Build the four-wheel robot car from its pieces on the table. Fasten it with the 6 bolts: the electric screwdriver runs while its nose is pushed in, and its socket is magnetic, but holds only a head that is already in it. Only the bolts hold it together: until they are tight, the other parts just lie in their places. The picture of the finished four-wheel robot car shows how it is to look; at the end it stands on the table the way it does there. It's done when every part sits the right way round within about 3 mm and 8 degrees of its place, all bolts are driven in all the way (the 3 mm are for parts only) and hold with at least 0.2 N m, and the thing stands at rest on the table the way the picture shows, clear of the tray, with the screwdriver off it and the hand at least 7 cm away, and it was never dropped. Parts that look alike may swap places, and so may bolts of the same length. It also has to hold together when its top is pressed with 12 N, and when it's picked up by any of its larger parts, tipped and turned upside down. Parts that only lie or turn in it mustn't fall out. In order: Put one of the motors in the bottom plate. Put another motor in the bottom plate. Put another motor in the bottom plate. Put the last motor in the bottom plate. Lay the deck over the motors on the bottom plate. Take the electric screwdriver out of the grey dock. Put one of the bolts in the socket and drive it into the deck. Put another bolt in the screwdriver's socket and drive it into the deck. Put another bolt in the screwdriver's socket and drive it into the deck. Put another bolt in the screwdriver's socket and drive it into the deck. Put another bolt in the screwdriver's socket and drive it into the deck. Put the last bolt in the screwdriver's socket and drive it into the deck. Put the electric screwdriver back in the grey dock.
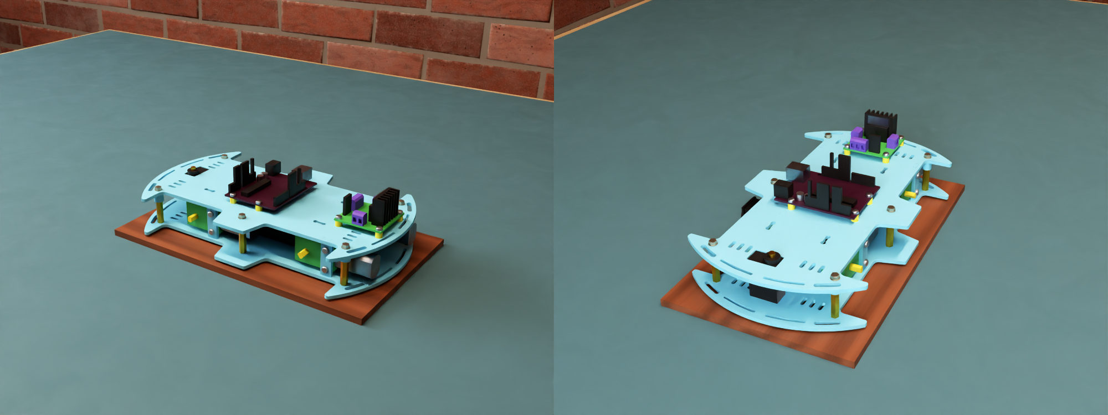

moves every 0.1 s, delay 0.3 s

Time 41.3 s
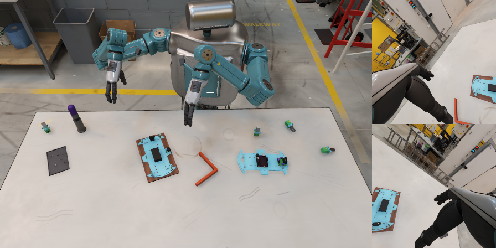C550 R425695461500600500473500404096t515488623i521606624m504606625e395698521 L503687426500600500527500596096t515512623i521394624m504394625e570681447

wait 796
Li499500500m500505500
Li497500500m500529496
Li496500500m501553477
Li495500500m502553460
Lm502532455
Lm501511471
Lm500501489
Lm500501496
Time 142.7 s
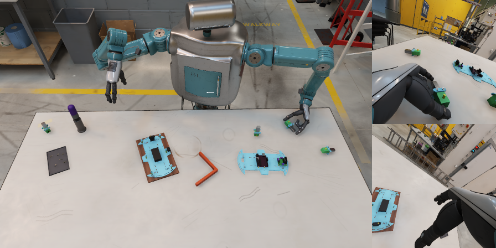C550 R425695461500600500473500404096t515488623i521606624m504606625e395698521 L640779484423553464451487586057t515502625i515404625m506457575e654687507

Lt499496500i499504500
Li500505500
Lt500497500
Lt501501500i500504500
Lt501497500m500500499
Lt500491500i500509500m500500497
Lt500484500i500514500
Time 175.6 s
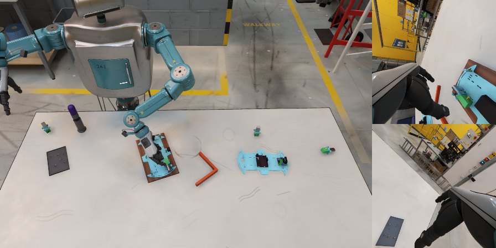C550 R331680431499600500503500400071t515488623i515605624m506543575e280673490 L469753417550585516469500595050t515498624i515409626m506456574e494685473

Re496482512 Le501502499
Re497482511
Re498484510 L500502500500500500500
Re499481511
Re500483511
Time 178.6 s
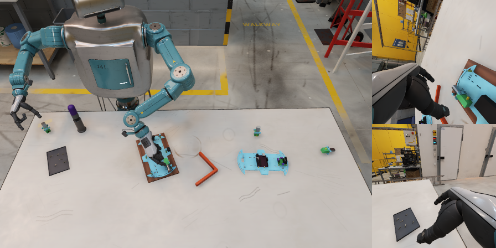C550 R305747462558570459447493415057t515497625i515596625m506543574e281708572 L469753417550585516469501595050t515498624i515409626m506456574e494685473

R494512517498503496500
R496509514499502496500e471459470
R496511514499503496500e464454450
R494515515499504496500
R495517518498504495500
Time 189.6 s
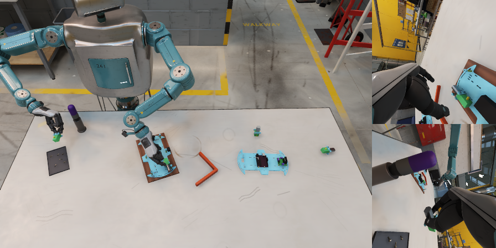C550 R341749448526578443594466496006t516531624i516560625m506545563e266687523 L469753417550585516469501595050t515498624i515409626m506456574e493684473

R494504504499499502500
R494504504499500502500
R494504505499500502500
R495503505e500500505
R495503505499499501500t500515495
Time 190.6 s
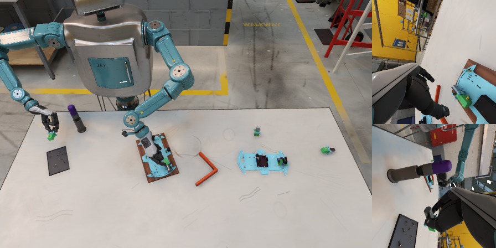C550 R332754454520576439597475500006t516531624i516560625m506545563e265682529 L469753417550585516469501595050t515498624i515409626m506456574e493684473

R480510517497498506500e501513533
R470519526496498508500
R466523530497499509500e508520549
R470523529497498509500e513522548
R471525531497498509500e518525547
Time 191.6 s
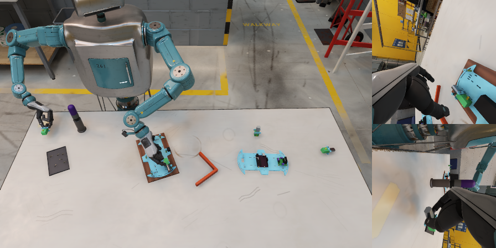C550 R310771474507573432600496507006t515531624i516560625m506545563e272698561 L469753417550585516469501595050t515498624i515409626m506456574e493685473

R500508500
hold
hold
hold
hold
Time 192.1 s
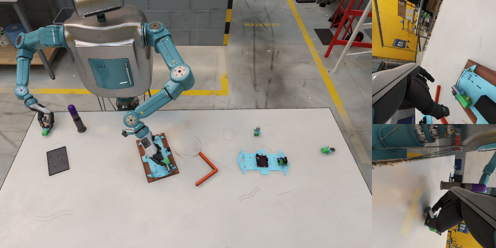C550 R306779478505573432600500507006t515531624i516560625m506545563e278706567 L469753417550585516469501595050t515498624i515409626m506456574e493685473

Rt500507498i501493498
Rt500499500i500499500
Ri500501500
Rt500499500i500502500
Rt500499500i500502500
Rt500498500i500503500
Rt500491500i500509500m500499504
Ri500510500
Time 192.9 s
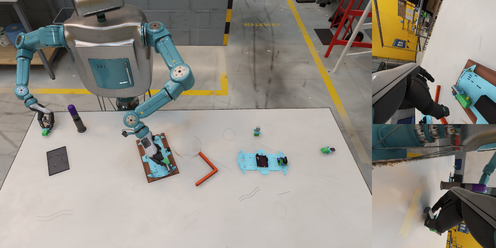C550 R306779478505573432600500507009t515529624i515562626m506545563e278706567 L469753417550585516469501595050t515498624i515409626m506456574e493685473

Rm500499508
Rm500499507
Rm500500506
hold
R500495502m500500502e503500504
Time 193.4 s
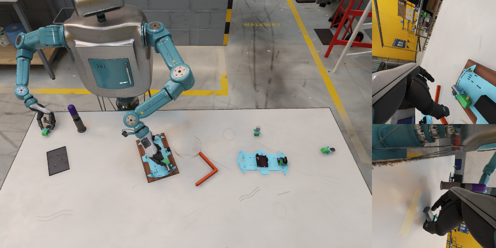C550 R306779478505573432600500507022t515521624i515572626m506544567e278706567 L469753417550585516469501595050t515498624i515409626m506456574e493685473

R500487506e506499511
R500478509e509498518
R501471509e513499521
R501474507e512500517
R500487504
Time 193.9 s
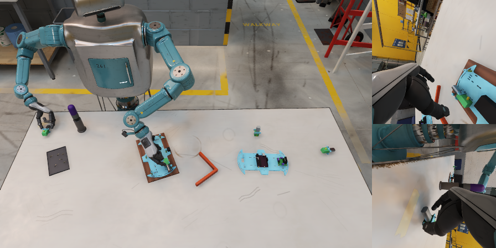C550 R306776479505573432600500507023t515520624i515573626m506543574e279705569 L469753417550585516469501595050t515498624i515409626m506456574e493684473

hold
hold
hold
hold
R500500500
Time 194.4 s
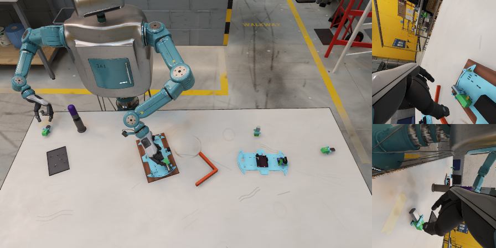C550 R306767482505573432600500507023t515520624i515573626m506543574e283705576 L469753417550585516469501595050t515498624i515409626m506456574e493685473

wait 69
R502499496500499500500t500495500i500505500e499504496
R505498487501499501500t500489500i500511500e497509489
R509497476502498502500t500484500i500515500e491510478
R512496465503497503500t500482500i500517500
R515496459503496503500t500487500i500513500
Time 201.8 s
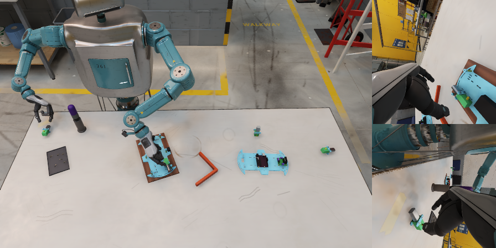C550 R307767481505573432600500508026t515518624i515576626m506543574e283705576 L469753417550585516469501595050t515498624i515409626m506456574e493685473

R519496456504496503500t500492500
R522497459504495504500
R524500465504495505500
R525503472505494506500e497505453
R529507482506493506500
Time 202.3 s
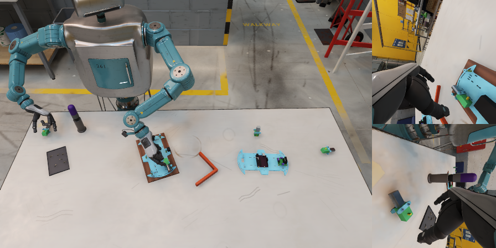C550 R316765462505577437599505514057t515498624i515596626m506543574e274707555 L469753417550585516469501595050t515498624i515409626m506456574e493685473

R533511492507493506500
R530512502505493506500
R523510509504495505500
R513506508502497502500
hold
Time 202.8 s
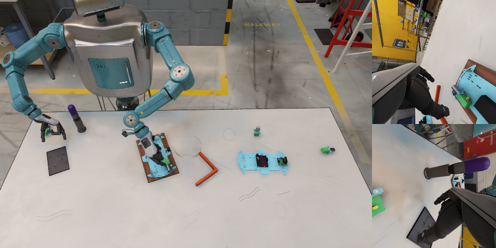C550 R330769452503584445595514526058t515497624i515596626m506543574e273711531 L469753417550585516469501595050t515498624i515409626m506456574e493685473

hold
hold
hold
hold
hold
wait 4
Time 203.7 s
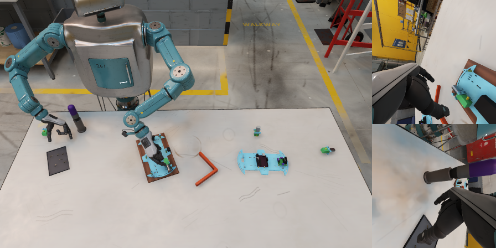C550 R335771454502585447594516530058t515497624i515596626m506543574e276715529 L469753417550585516469501595050t515498624i515409626m506456574e493685473

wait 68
R500497501 L500498500
R500487501 L500488500
R499475501 L500479500
R499463500 L501477499
R500456499 L501480499
R501452499 L500488500
R501451500
R501454500
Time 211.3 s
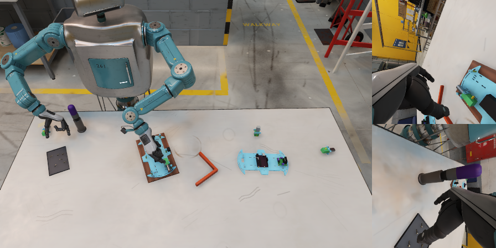C550 R335761455502585447594516530058t515497624i515596626m506543574e273709528 L469746417550585516469501595050t515498624i515409626m506456574e495681473

R501460500
R500469500
R500477500
R500488500
R500496500
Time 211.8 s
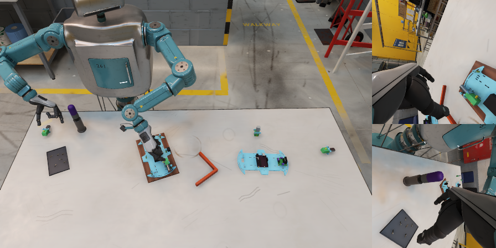C550 R335737455502585447594516530058t515497624i515596626m506543574e269698524 L469743417550585516469501595050t515498624i515409626m506456574e495680473

hold
hold
hold
B497495496
B490486487
B482475477
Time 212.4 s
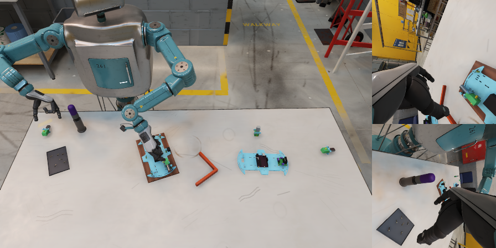C550 R335731455503585447594516531058t515497624i515596626m506543574e268696523 L469743417550585516469501595050t515498624i515409626m506456574e495680473

R497500502500500500500 B474465469
B469457462
B466453458
B465452457
B465454458
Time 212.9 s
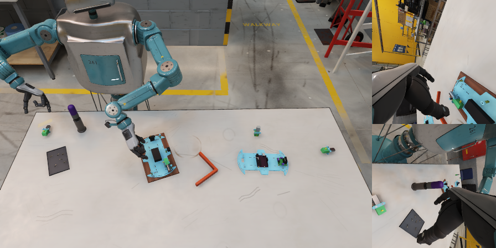C550 R315731469498585448596517523058t515497624i515596626m506543574e256696538 L446743420551585512476500597050t515498624i515409626m506456574e480680474

B469459462
B475466469
B482475477
B490486487
hold
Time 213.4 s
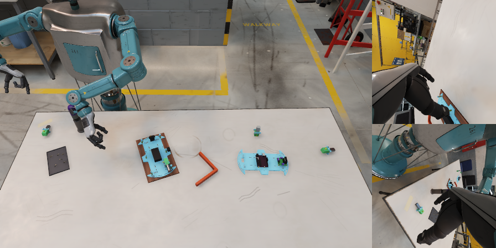C550 R278731502490585448598516508058t515497624i515596626m506543574e231696580 L399743433553585504492501600050t515498624i515409626m506456574e441680481

hold
hold
hold
hold
hold
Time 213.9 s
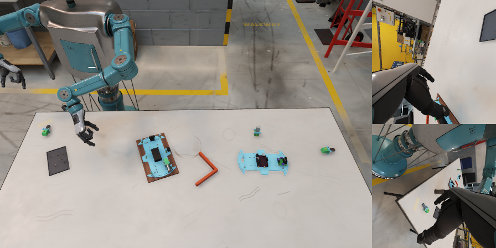C550 R272731509488585449599517505058t515497624i515596626m506543574e225696592 L391743436553585502495501600050t515498624i515409626m506456574e430680484

hold
hold
L500500500
hold
hold
hold
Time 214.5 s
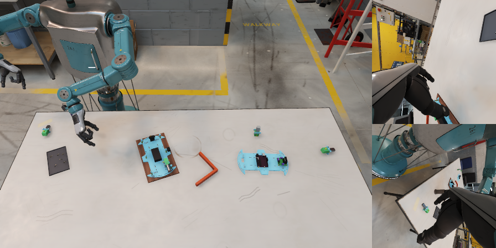C550 R271731509488585449599516505058t515497624i515596626m506543574e225696592 L390743437553585502495501600050t515498624i515409626m506456574e430680484

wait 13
Lt500501500i500498500
L495494504500500503500t500507500i500493500
L487486509499500508500i500493500
L479478514499501513500
L473474517499501516500
L470473519498501517500
L469473520498501518500e504492501
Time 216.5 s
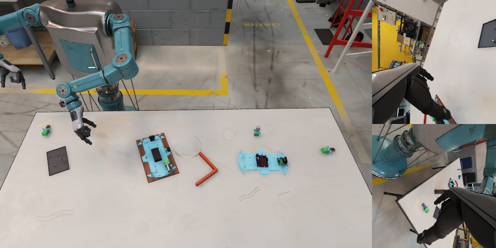C550 R271731509488585449599516505058t515497624i515596626m506543574e225696592 L386739439546589501495501600060t515504624i515402626m506456574e431679485

L468477520499501519500
L468482520499501519500
L468487521499501519500
L468490521498501519500e499504500
L468494522498501519500
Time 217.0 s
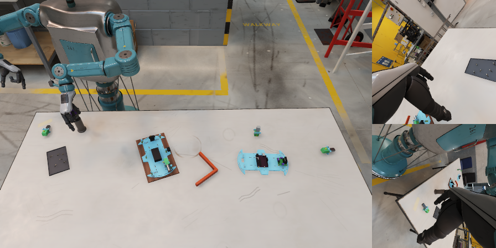C550 R271731509488585449599516505058t515497624i515596626m506543574e225696592 L369726449515599497497504600061t515505624i515402626m506456574e434675485

L467497523499501519500
L467500523499501519500
L468502522498502519500
L468504521498502519500e493517500
L469505521498501519500
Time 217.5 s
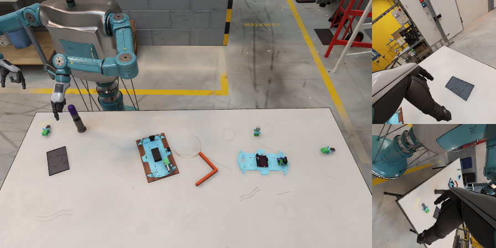C550 R271731509488585449599516505058t515497624i515596626m506543574e225696592 L350722460480598493496507600061t515505624i515402626m506456574e433679485

L469508521499501519500
L469512520499501519500
L468517520498501519500e487531506
L467521520498501519500
L468525520498502519500
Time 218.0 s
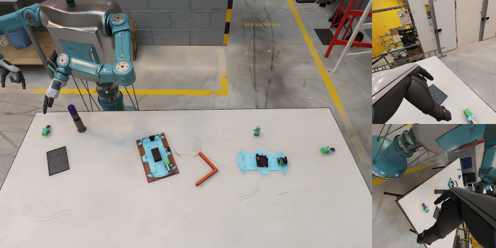C550 R271731509488585449599516505058t515497624i515596626m506543574e225696592 L332724470448585490496509600061t515505624i515402626m506456574e428690485

L470531518498501519500e488541516
L475538514498501517500
L480544510498501514500e493537521
L488548503499500509500
L495550496500500506500e501531523
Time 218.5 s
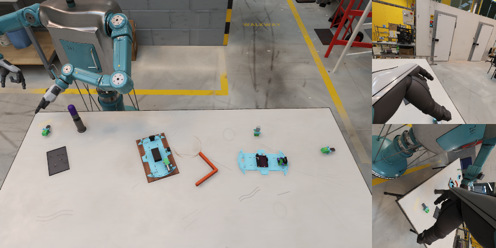C550 R271731509488585449599516505058t515497624i515596626m506543574e225696592 L315735479425565489495511599061t515505624i515402626m506456574e420709491

L501548491e505528523
L504544489e505526524
L504536490e504522523
L503528493e502518520
L502517495
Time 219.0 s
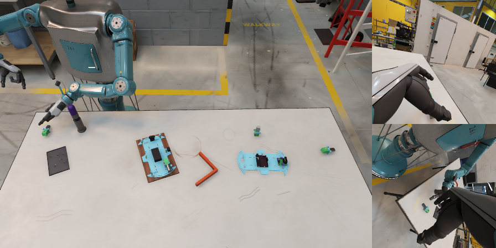C550 R271731509488585449599516505058t515497624i515596626m506543574e225696592 L309761480416553489494512599061t515505624i515402626m506456574e418726502

hold
L501501499
hold
hold
hold
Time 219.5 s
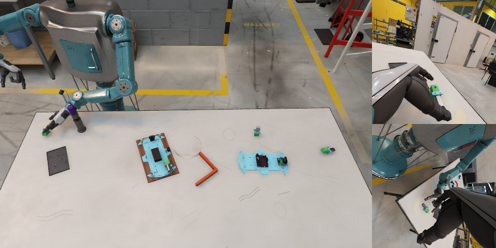C550 R271731509488585449599516505058t515497624i515596626m506543574e225696592 L311771477416553488494512599061t515505624i515402626m506456574e419733510

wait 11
L497507497e497506506
L494515494e492511513
L494519493
L495516494e490508511
L497510496
L499504498
hold
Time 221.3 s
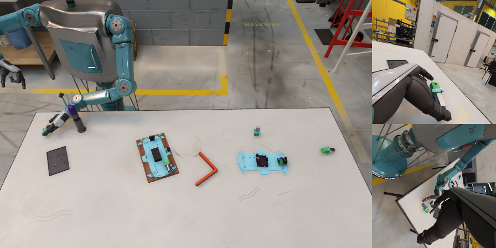C550 R271731509488585449599516505058t515497624i515596626m506543574e225696592 L309776475416553489494512599061t515505624i515402626m506456574e416736514

hold
Lt499495500i500503500
Lt499494500i500504500
Lt499494500i500504500
Lt499495500i500504500
Lt499494500i500504500
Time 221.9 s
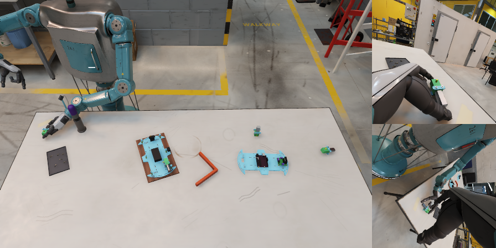C550 R271731509488585449599516505058t515497624i515596626m506543574e225696592 L308779474416553489494512599058t516503624i515404626m506456574e415738515

Lt499494500i500504500
Lt499495500i500504500
Lt499495500i500504500
Lt499500500i500504500
Lt499498500i500501500
Lt500491500i501507500m500500499
